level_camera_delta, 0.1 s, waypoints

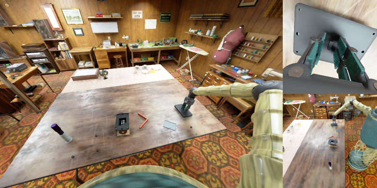R 472 777 694, -12 99 -4, -32 0 95, 30. Camera 1586, 0 63 77, 100 0 0

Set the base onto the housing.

R499502500500499501470
